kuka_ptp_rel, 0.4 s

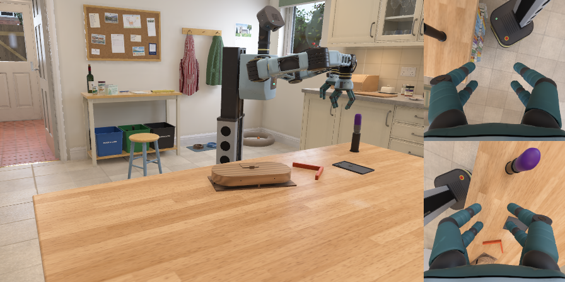R joints 103 18 -96 89 102 -88 87, 467 -22 1005, 0 1 -100, 95 -30 0, 42, tips 19 -29 131, 19 29 131, -19 29 131, -19 -29 131. L joints 53 67 -38 106 102 -109 8, 407 292 1013, -17 -29 -94, -87 50 0, 62, tips 18 39 131, 19 -39 131, -19 -39 131, -19 39 131. Torso joints 687. Base. Camera 372 -1794 1228, -31 92 -25, 95 32 2

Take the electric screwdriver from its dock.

R: PTP_REL {A1 0.31, A2 2.18, A3 0.18, A4 2.68, A5 -0.05, A6 0.33, A7 0.53}
R: GRIP(41.7)
L: PTP_REL {A1 0.37, A2 -0.09, A3 0.13, A4 1.95, A5 0.33, A6 -0.06, A7 2.10}
L: GRIP(62.1)
SET_base({forward 26.0, left 37.0, turn_left 5.37})
